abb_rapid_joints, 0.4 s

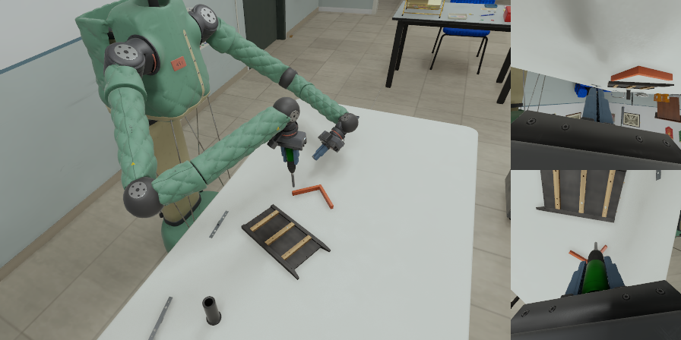R joints 59 45 -61 115 72 -98 -28, 701 -172 261, 4 8 -100, -100 0 -4, 31. L joints 39 35 -51 87 109 -84 85, 708 90 82, -43 -74 -51, 82 -56 13, 2. Torso joints 770. Camera 1070 -1028 1011, -40 65 -65, 88 46 -8
T_ROB_R: MoveAbsJ [58.8,45.4,-61.0,115.3,72.4,-98.2,-27.5], vmax, fine, tool0;
T_ROB_R: g_MoveTo 31.0;
T_ROB_L: MoveAbsJ [38.7,34.8,-51.4,87.0,108.7,-83.8,85.2], vmax, fine, tool0;
T_ROB_L: g_MoveTo 1.6;
Set_torso [770.3];

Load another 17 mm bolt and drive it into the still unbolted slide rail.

T_ROB_R: MoveAbsJ [64.9,39.1,-67.2,113.7,73.7,-102.9,-21.1], vmax, fine, tool0;
T_ROB_R: g_MoveTo 0.0;
T_ROB_L: MoveAbsJ [37.1,25.8,-50.4,82.1,114.9,-82.0,88.8], vmax, fine, tool0;
T_ROB_L: g_MoveTo 0.3;
